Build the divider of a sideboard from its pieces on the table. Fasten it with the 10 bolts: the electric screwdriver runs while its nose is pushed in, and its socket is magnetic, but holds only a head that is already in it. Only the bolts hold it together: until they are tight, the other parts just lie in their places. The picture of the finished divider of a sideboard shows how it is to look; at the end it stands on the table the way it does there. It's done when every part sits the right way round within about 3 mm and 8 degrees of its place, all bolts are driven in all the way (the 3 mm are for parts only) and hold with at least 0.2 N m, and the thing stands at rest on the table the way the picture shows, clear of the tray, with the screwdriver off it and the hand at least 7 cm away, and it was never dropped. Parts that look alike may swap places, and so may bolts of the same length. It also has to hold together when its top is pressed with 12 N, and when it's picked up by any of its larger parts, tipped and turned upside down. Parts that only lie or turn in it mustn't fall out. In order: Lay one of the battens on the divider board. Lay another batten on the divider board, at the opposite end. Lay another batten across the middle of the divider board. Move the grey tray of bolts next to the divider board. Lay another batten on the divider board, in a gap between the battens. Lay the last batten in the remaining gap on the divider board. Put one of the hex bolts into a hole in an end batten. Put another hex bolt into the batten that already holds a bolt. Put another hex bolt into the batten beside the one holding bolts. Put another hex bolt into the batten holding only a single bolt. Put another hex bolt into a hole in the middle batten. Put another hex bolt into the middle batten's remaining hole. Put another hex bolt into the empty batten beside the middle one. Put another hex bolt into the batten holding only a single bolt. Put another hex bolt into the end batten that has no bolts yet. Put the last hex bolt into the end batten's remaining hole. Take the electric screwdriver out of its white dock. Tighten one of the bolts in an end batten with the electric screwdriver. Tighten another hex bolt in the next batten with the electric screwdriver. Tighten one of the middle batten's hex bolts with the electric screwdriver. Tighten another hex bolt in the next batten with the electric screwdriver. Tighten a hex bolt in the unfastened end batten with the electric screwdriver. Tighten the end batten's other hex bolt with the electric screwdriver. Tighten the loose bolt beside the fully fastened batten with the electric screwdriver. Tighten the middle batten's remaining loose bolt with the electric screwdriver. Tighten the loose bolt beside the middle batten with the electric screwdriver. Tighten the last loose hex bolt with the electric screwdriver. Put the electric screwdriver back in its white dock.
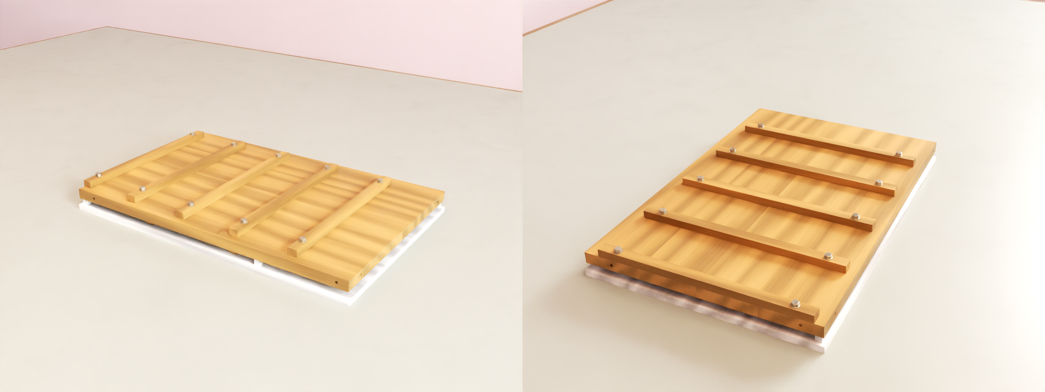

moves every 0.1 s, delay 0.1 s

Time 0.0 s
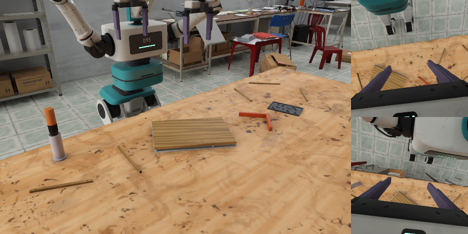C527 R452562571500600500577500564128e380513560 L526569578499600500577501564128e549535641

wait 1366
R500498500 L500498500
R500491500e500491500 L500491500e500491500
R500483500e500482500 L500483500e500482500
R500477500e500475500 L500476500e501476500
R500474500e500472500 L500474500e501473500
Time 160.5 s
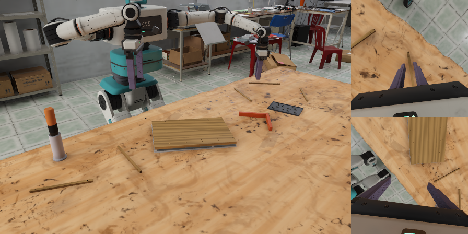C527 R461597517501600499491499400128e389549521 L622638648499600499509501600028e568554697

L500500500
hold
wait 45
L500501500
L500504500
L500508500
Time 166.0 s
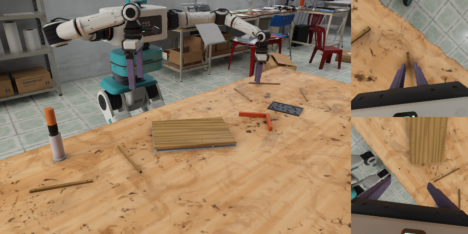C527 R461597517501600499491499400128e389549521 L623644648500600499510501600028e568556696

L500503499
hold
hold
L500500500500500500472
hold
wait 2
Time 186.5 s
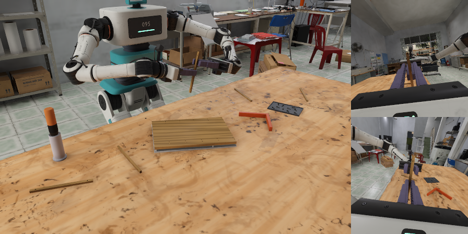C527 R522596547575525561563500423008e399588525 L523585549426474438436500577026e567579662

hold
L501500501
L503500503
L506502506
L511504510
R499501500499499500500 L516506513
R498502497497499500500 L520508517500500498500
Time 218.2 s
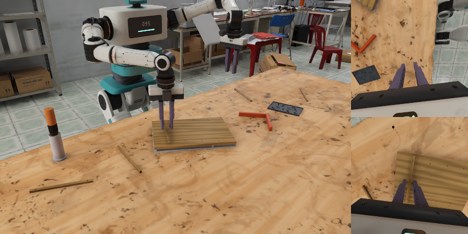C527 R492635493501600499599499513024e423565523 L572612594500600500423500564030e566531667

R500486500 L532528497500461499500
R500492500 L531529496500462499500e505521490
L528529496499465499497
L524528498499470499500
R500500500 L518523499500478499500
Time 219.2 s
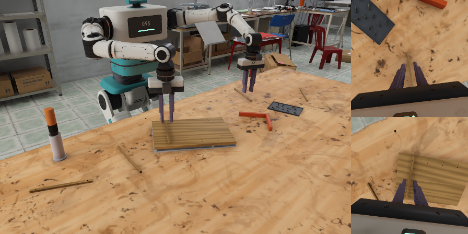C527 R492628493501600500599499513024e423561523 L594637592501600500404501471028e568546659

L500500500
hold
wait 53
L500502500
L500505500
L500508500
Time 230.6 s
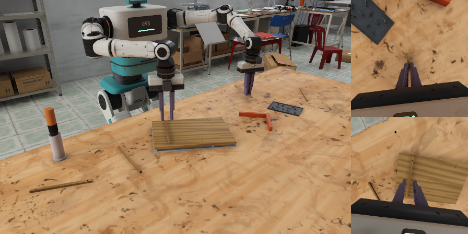C527 R493626493501600500599499513024e423560523 L595639592501600500404501470008e569548658

R500498500 L500479500
R500500500 L500484500
L500489500
L500493500
hold
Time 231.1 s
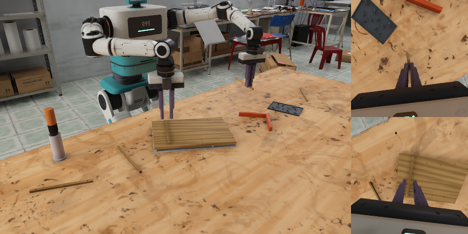C527 R492624493501600500599499513024e423560523 L595629592501600500404501470008e568543660

hold
hold
hold
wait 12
R498500499 L499500498e499497498 B501500494
R492500497500501500500 L497500492500502500500 B504500482
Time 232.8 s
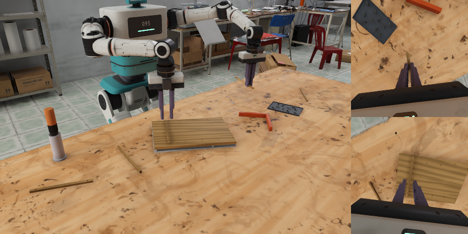C527 R492624493501600500599499513024e423560523 L595628592501600500404501470008e568543660

R481501494500504500500 L493500481500504500500 B508500468
R472501491500505500500 L488501472500505500500 B512499455
R469500492501505500500 L486500470500505499500 B514499444
R470500495501505500500 L485499473500505499500 B516499435
R475500499500505500500 L487499479500505499500 B517499430
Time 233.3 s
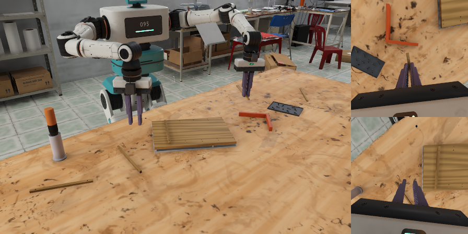C527 R458624480500600499599500489024e399560521 L581628552500600500400500494008e568544629

R483500500500504500500 L490500485 B518499428
R490500501 L493500491499502500500 B517499429
R497500501 L498500497 B516499433
R504500500 L503500503499499500500 B514499441
R512500498500498500500 L509500509500498500500 B512499451
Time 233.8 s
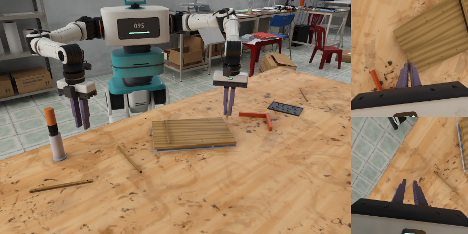C527 R413625474501600499591499459024e365560531 L552628506501600500403501524008e559545582

R519499496500496501500 L516499513500497500500 B509500462
R525499494500495501500 L521500516500495501500 B506500476
R530499492500495500500 L526500519500494501500 B502500490
R531500492500494500500 L527500521500494501500
R526499494500495500500 L521500518500495500500e515494517
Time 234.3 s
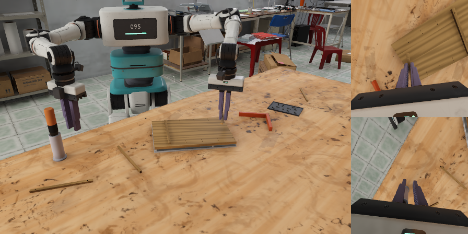C527 R410625472501600500590499457024e364560533 L550628501501600500403501526008e561544571

R516500496 L513500511
R506501498499499500500 L505499504
R502500499
hold
L500500500500499500500
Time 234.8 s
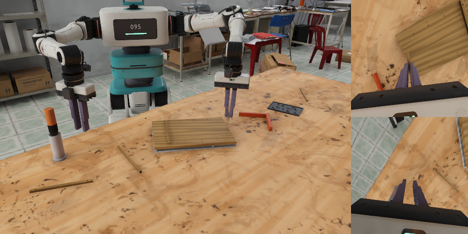C527 R417624470500600499592500461024e371560531 L555628505501600500403501523008e565542577

hold
L500500500
L500500500
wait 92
L500499498500499500500
L500498494500496500500
L500499488500492500500
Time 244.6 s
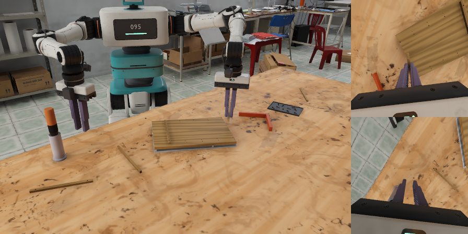C527 R417624470500600499592499461024e371560531 L555628505501600500402501522008e565542577

L499502482500488500500
L499506478500485500500
L500509477500484500500
L500513479500486500500
L501516484499489499500
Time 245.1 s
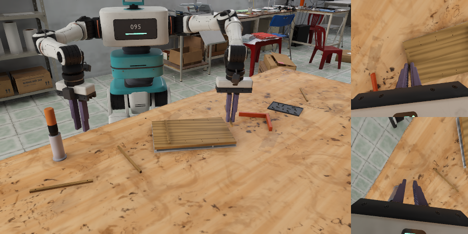C527 R417624470500600499592499461024e371560531 L555630495500600501400500498008e557546568

L501516490499493499500
L501514495
L501510499
L500506500
L500503500
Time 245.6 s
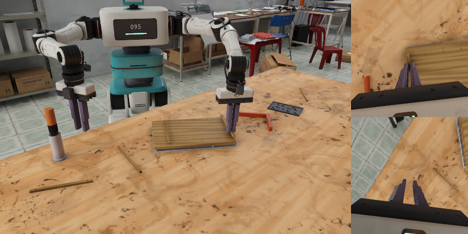C527 R417624470500600499592499461024e371560531 L555637490500600500401501487008e552553563

hold
hold
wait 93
L500501500
L500502499
L500502499
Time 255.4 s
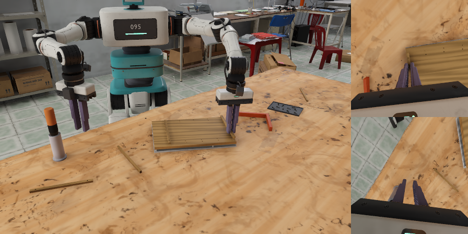C527 R417624470500600499592499461024e371560531 L555639490501600500401501487008e552553563

L500502499
L500503500
hold
L500502500
hold
hold
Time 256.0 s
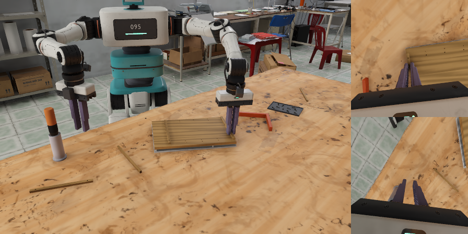C527 R417624470500600499592499461024e371560531 L555640490501600500401501487008e551554563

hold
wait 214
R501500500500501500500 L500501500500500500516
R503500499499504499500
R506500498499509499505
R509500498498515498500
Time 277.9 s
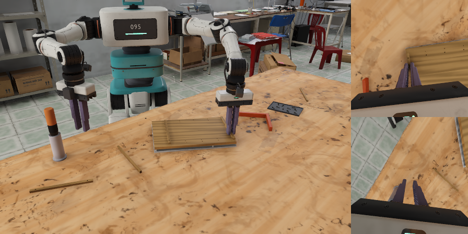C527 R417624470501600498591499459024e371560531 L555640490501600500401501487008e551554563

R514500497497521497500 L500500500
R516500496497527495500 L500496499
R520501495496532494503 L500491499
R521502494496535493500 L500485500
R522503495497536492500 L500482500
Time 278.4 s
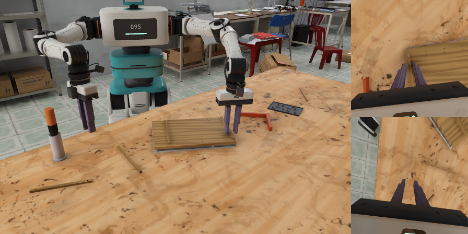C527 R425624468506599492565490424029e372561531 L555638490501600500401501487024e551553563

R521504495497536491500 L500481500
R522504495497535490500 L500484500
R522505494498535489500 L500488501
R523506494499535488500 L500493500
R522507494500535487500
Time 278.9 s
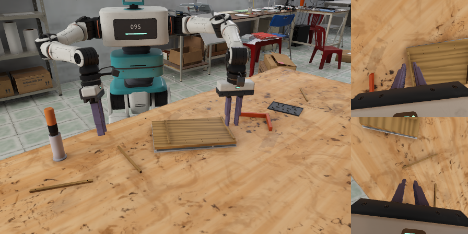C527 R437626465514597480501480402027e374564531 L555629490501600500401501487024e552549564

R521507494500535487504 L500499500
R521508494500535486500
R521508494500532486500
R518510494501528488500
R515511495501523490500
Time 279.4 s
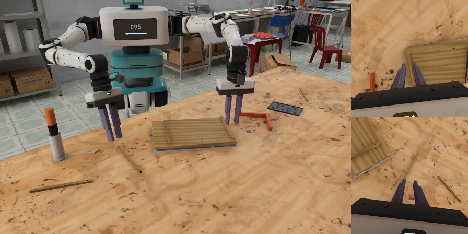C527 R448631462521593469438489422028e376570531 L555629490501600500401501487024e552548564

R511511496501517492497
R507509498500511494500
R503506499500506497500
R501504499
hold
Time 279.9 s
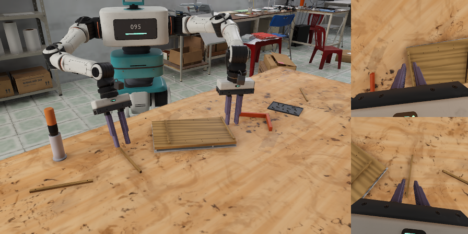C527 R453636461524590464418499443028e379574531 L555629490501600500401501487024e552548564

hold
hold
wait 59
R500501500
R500503500
R501505500
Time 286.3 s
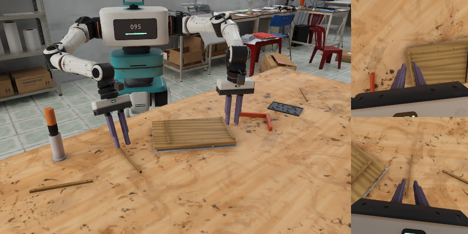C527 R454636461524590464418499443028e379574531 L555629490501600500401501487024e552548564

R501509501
R501513501
R500514501
R500512500
R500508500
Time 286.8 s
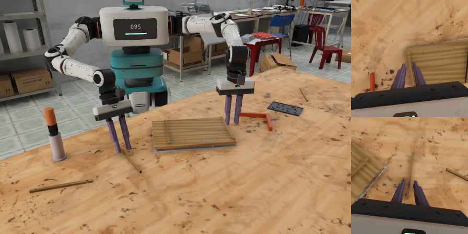C527 R454642461524590465418499443028e380577532 L555629490501600500401501487024e552548564

R501505500
hold
R500501500
R500500500500500499472
hold
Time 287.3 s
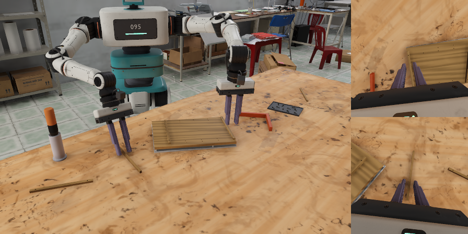C527 R454644461524590464418499443028e380578532 L555629490501600500401501487024e552548564

R500500500
hold
hold
hold
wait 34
R500498500 L498499501501500501500
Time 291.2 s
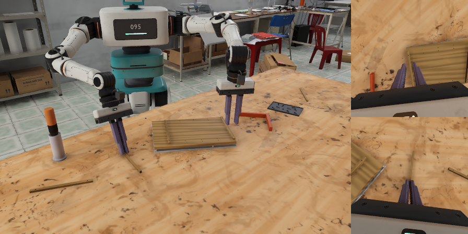C527 R454644461524590464418500443006e380578532 L555629490501600500401501487024e552548564

R500496500 L495496503502502503500
R500491500 L488491507503504506504
R501485501 L481486511503506510500
R502479504500497501500 L474480516504509515500
R504475508500492502500 L467474521506512519500
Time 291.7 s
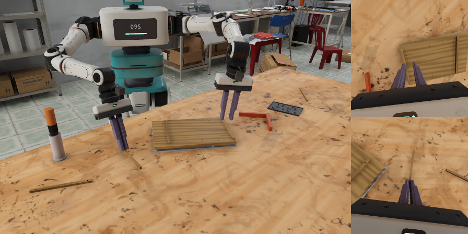C527 R454639461524590464418500443006e379576532 L548624494489599505401489494028e553548565

R506473513499485503500 L462471525506514522500
R510473519498479504500 L461471528506514523500
R514473525498474505500 L460471528505514525500
R517472529497469505500 L459471528504513526500
R517474532497465504500 L460471527503512526503e509505507
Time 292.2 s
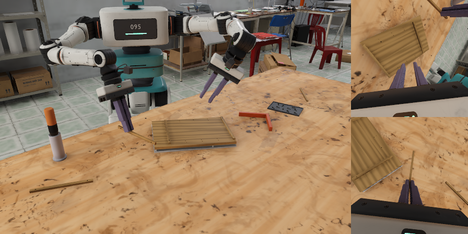C527 R460624471530591471444492417006e377569531 L527608507452585520416449516028e557548568

R517475535496464504500 L461472527502512527500
R517477535495465503500 L461475526501511526500
R517477534495465502500 L462480525500509524495
R517478533494464501500 L464484522500507521500
R519478533493464500500 L469488519500505517500
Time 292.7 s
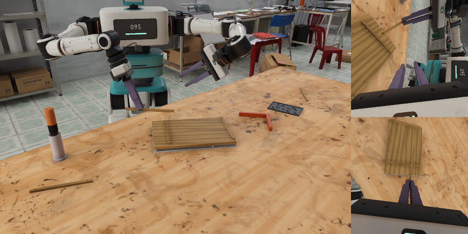C527 R469611490539591485508481402006e376564530 L506594521424556533452418530031e563552573

R519480534492465500500 L475494514500503512500
R519479534492465498500 L482499510500502507500
R518480534492466497500 L487501506500501504500
R516482533492467497500 L491502503
R514486530492471497500 L496502501
